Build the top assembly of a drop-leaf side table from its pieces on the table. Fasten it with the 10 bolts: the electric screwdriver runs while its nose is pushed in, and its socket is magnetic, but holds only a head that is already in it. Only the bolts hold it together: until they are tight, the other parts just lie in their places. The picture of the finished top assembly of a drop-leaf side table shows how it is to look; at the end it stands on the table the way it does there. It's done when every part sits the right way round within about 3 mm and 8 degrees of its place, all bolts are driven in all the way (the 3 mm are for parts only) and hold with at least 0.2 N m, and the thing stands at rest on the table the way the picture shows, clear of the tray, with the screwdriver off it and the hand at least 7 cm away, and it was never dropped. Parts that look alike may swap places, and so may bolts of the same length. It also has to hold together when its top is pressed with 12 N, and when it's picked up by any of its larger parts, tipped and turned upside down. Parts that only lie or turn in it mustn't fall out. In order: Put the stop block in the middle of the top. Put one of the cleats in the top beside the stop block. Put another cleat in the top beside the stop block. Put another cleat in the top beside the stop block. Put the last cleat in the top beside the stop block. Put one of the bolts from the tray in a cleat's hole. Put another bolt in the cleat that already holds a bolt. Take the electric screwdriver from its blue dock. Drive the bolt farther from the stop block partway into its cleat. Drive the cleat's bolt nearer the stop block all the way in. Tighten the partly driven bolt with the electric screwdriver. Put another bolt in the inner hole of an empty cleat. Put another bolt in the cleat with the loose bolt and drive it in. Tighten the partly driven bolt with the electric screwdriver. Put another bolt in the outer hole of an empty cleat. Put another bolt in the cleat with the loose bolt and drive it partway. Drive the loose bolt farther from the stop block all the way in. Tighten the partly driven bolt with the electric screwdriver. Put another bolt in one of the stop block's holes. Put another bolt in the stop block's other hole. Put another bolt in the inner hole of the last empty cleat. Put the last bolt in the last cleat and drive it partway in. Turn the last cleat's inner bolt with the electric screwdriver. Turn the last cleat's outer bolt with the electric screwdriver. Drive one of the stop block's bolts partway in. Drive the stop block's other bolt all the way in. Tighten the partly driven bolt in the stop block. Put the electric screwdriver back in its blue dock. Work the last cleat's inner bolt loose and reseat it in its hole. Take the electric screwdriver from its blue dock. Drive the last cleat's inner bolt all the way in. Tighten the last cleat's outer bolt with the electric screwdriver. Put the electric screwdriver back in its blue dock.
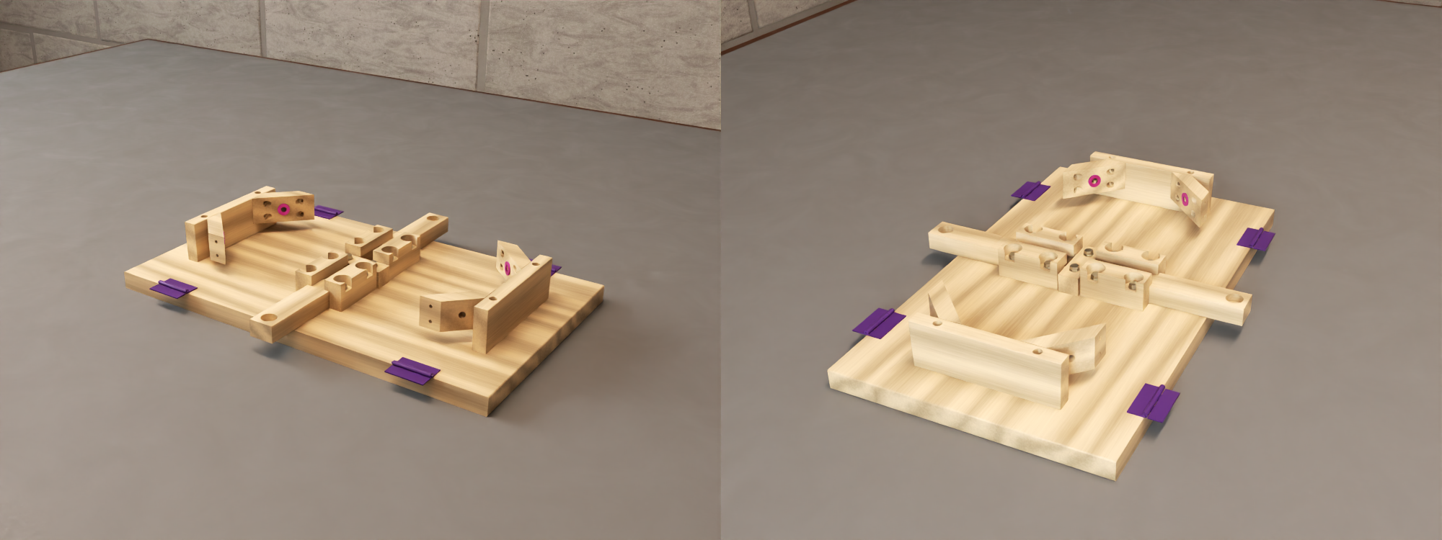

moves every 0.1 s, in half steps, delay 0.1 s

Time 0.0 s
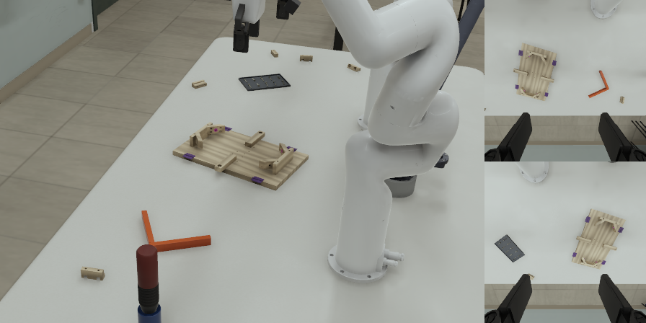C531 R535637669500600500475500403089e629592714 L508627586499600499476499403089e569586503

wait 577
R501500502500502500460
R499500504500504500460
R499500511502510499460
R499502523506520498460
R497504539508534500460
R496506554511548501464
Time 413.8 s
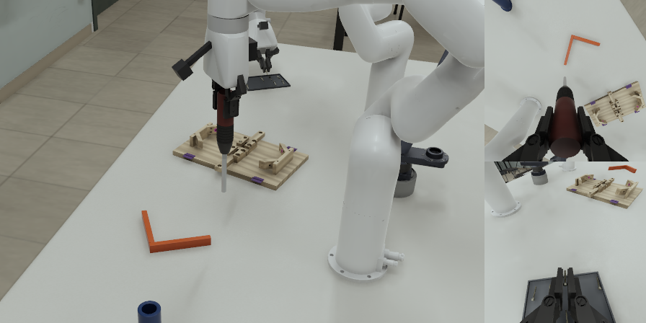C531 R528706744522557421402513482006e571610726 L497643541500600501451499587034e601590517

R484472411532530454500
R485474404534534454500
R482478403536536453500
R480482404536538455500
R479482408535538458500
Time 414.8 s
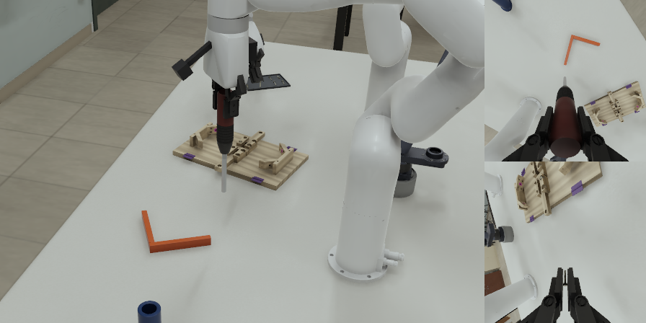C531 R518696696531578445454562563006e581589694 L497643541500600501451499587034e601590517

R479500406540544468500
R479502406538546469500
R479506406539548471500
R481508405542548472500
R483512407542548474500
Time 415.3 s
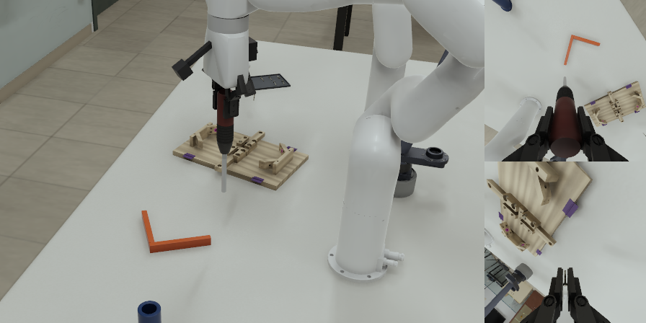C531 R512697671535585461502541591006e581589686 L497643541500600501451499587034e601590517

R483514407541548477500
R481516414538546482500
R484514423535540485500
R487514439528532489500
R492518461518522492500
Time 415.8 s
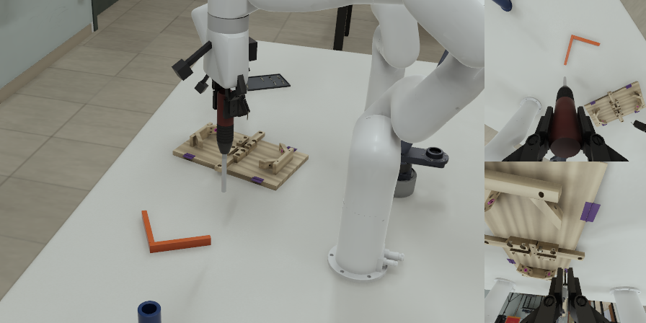C531 R508701648539589477546503589006e574592679 L497643541500600501451499587034e601590517

R494522481510512497500
R499528490504506499500
R499528496
R501522497
R500510500
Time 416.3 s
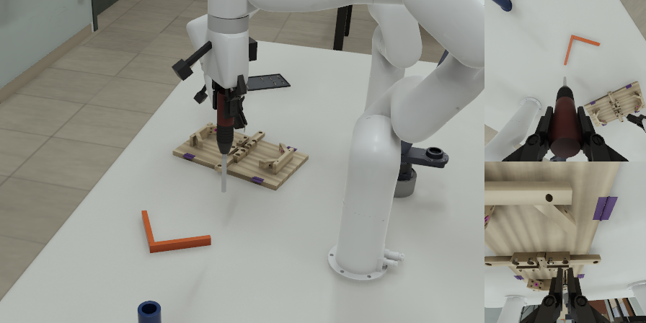C531 R507707645540589479551498586006e571595677 L497643541500600501451499587034e601590517

R500504500
hold
hold
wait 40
R500502500
R502504499
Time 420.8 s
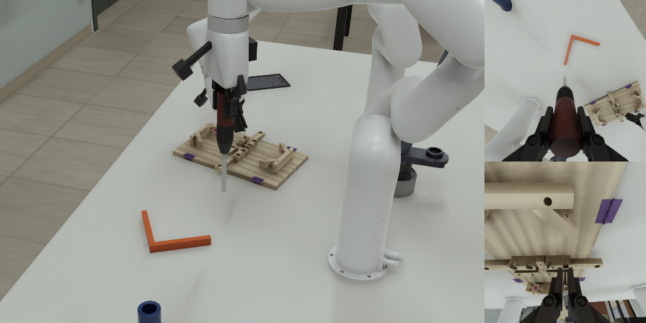C531 R507708645539589479551498586006e570595677 L497643541500600501451499587034e601590517

R502508499
R502510499
R502512499
R502510499
R502510499
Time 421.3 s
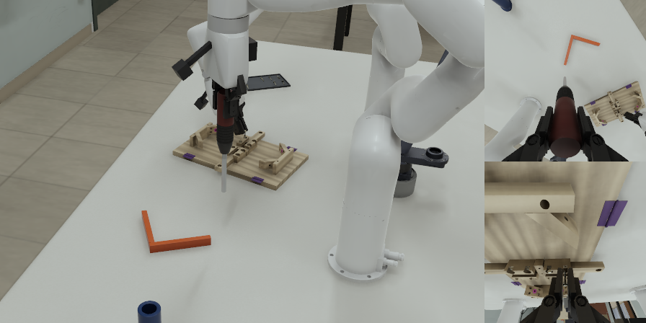C531 R507711645539589479551498586006e569595677 L497643541500600501451499587034e601590517

R500508500
R500508500
R500506500
R500500500
R501500502
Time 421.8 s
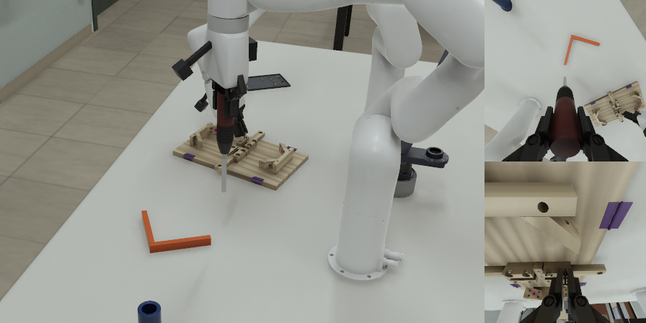C531 R508712645540589479551498586006e569596677 L497643541500600501451499587034e601590517

hold
hold
hold
hold
hold
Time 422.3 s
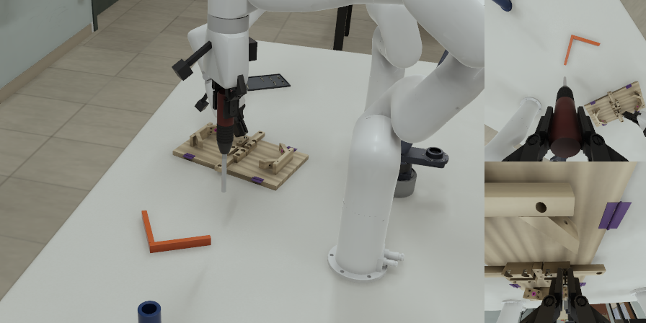C531 R507712645539589479551498586006e569595677 L497643541500600501451499587034e601590517

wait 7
R498500501498500501500
hold
R500502500
R502504499
R502504499
R500504500
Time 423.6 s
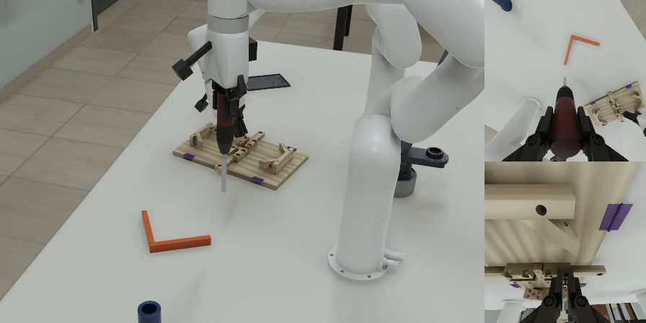C531 R507712645539589478551499586006e569596677 L497643541500600501451499587034e601590517

R500504500
R500504500502500499500
hold
hold
hold
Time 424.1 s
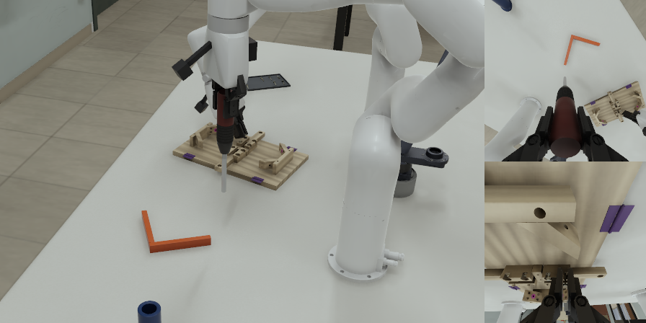C531 R507713645539589479551498586006e569596677 L497643541500600501451499587034e601590517

hold
hold
hold
hold
hold
hold
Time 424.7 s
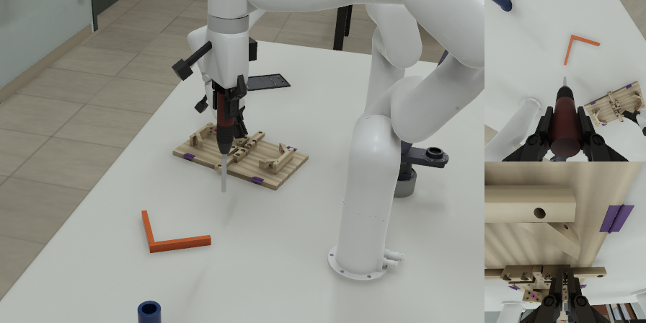C531 R507713645539589479551498586006e569596677 L497643541500600501451499587034e601590517

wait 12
R501500497
hold
R503500497
hold
hold
hold
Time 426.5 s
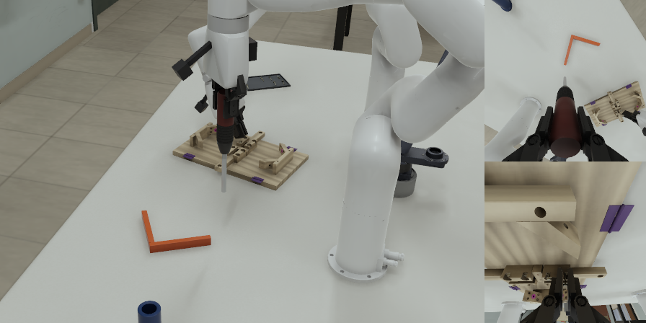C531 R507713645539590479551498586006e569596677 L497643541500600501451499587034e601590517

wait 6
R503502495500500500500
R505502494
hold
hold
hold
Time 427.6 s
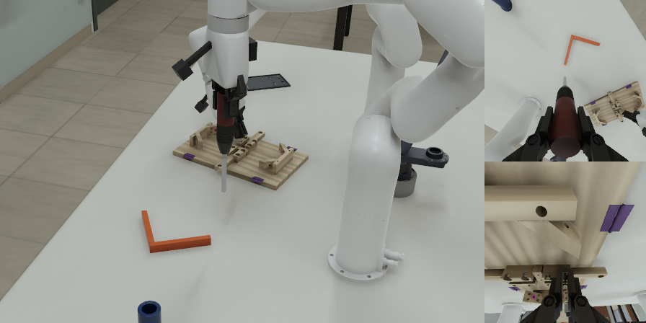C531 R507713645538590479551498586006e569596677 L497643541500600501451499587034e601590517

hold
hold
hold
hold
hold
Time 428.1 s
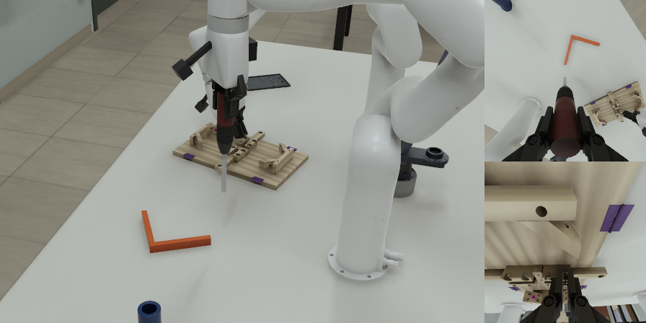C531 R507713645538590479551498586006e569596677 L497643541500600501451499587034e601590517

hold
hold
R505500494497500497500
R505500494494500495500
hold
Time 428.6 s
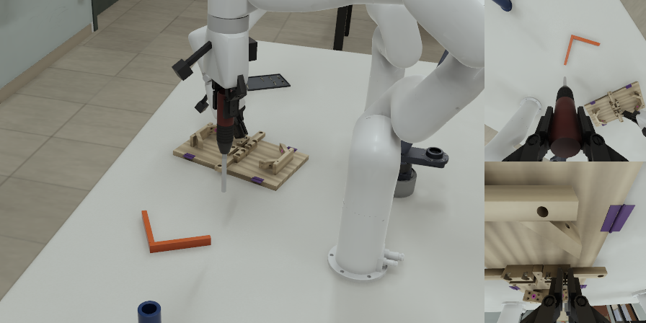C531 R507713645539589478551499586006e569596677 L497643541500600501451499587034e601590517

R503500495497500497500
hold
R503502497
hold
hold
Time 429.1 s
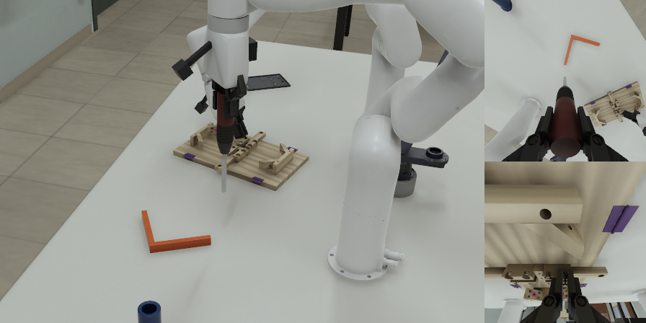C531 R507713644540589477551499586006e568596677 L497643541500600501451499587034e601590517

hold
hold
hold
R503502497502500499500
R503502497506500500500
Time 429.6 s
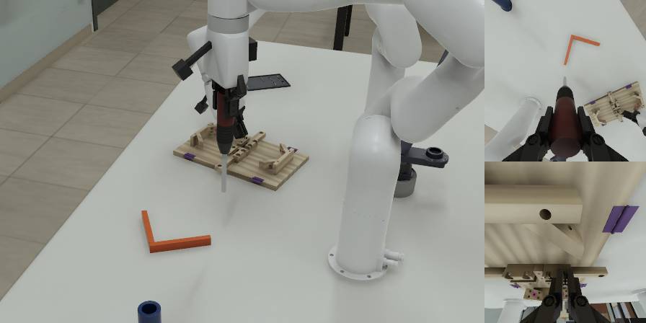C531 R507713644540589478551498586006e568596677 L497643541500600501451499587034e601590517

R503500497506500500500
hold
hold
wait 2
R502500499500500500515
R502500499500500500505
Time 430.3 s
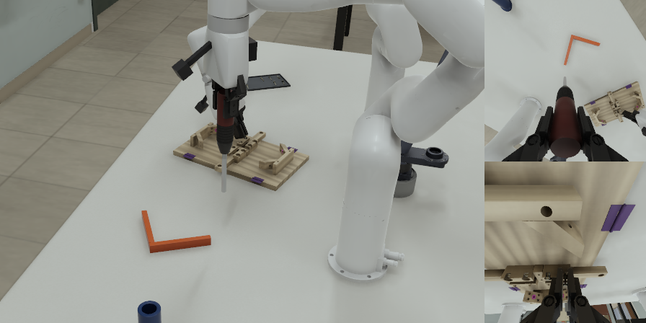C531 R508713644539590480551496586006e569596676 L497643541500600501451499587034e601590517

hold
hold
R500500500
hold
hold
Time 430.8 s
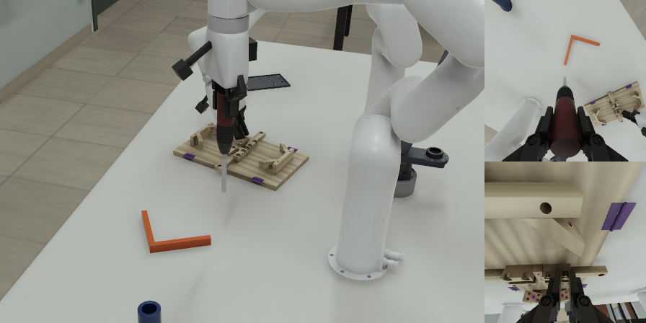C531 R508713644539590480551496586011e569596676 L497643541500600501451499587034e601590517

hold
hold
hold
hold
hold
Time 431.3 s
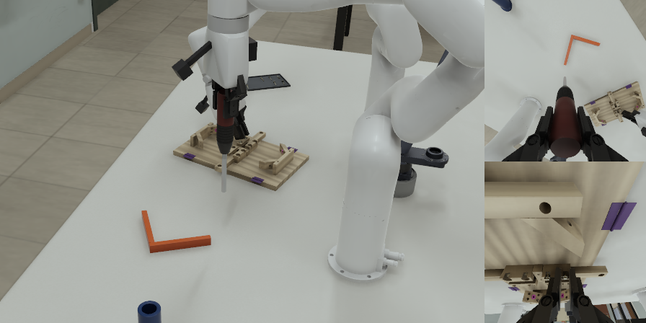C531 R508713644539590480551496586011e569596676 L497643541500600501451499587034e601590517

hold
hold
hold
hold
hold
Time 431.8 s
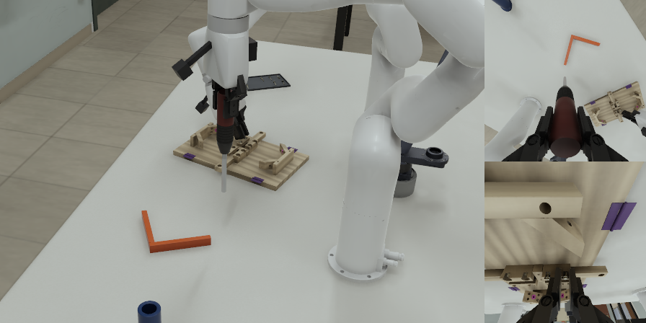C531 R508713644539590480551496586011e569596676 L497643541500600501451499587034e601590517

hold
hold
hold
hold
hold
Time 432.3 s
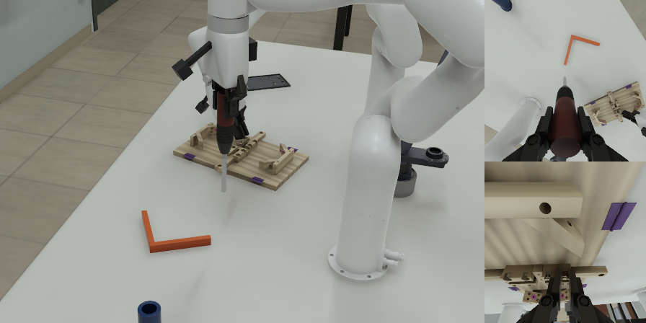C531 R508713644539590480551496586011e569596676 L497643541500600501451499587034e601590517

hold
hold
hold
hold
hold
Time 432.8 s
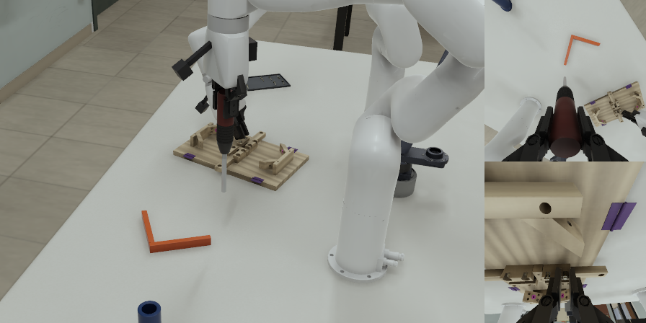C531 R508713644539590480551496586011e569596676 L497643541500600501451499587034e601590517

hold
hold
hold
hold
hold
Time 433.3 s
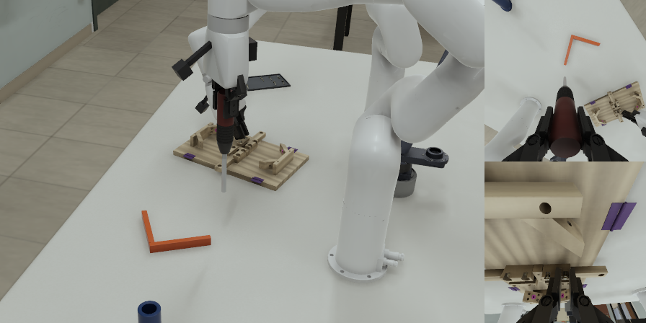C531 R508713644539590480551496586011e569596676 L497643541500600501451499587034e601590517

hold
hold
hold
hold
hold
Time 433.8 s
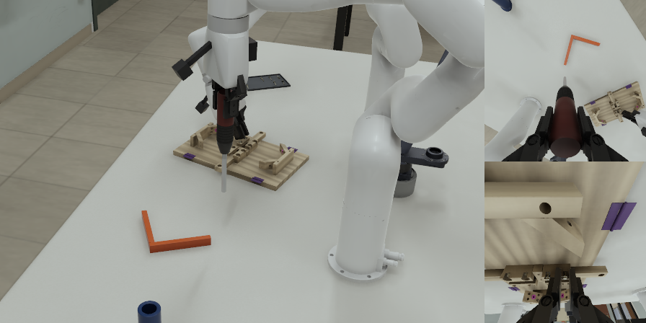C531 R508713644539590480551496586011e569596676 L497643541500600501451499587034e601590517

hold
hold
hold
hold
hold
